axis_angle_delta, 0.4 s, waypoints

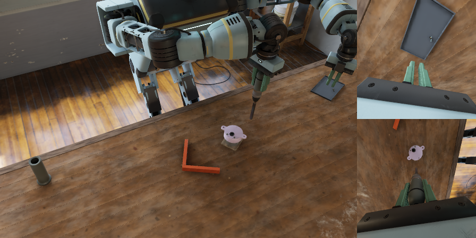R 498 84 1022, 0 1 -100, -98 -17 0, 30. L 456 525 840, 3 -15 -99, 83 56 -6, 12. Base. Camera 1139 -537 1727, -62 31 -72, 44 90 1

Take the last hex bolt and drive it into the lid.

right position: 0.0 0.0 0.1; gripper: 0.0
left position: -0.5 4.9 -2.2; rotation: 0.28 0.14 0.95 25.2
base: 0.0 0.0 0.0
